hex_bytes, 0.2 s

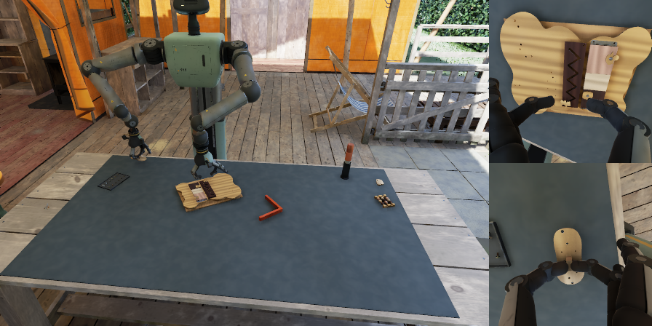R -638 937 1627, 0 100 1, 35 -1 94, 2, tips 0 -12 128, 23 78 145, 0 8 130, -23 78 145. L -200 888 1340, 6 100 3, -91 7 -40, 44, tips 0 32 129, 23 -102 129, 0 -30 131, -23 -102 129. Base. Camera 987, 0 52 86, 100 0 0

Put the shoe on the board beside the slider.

7FA8087B0800800800FFF800800800800800800800800800800800800800800800800800800A5E800800800800800800800800800800800800800800800
